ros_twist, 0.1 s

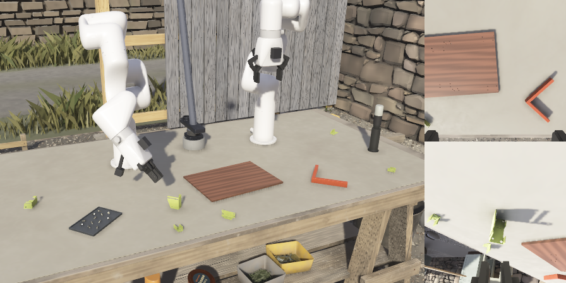R 444 -330 115, 47 49 -73, -81 56 -14, 10. L 363 146 381, 0 0 -100, 0 100 0, 89. Camera 1772 -748 765, -84 40 -36, 43 91 1

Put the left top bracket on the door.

right_twist: {linear: {x: 0.035, y: 0.002, z: -0.063}, angular: {x: 0.30, y: 0.21, z: -0.40}}
right_gripper: {position: 0.010}
left_twist: {linear: {x: 0.000, y: 0.000, z: 0.000}, angular: {x: 0.00, y: 0.00, z: 0.00}}
left_gripper: {position: 0.089}
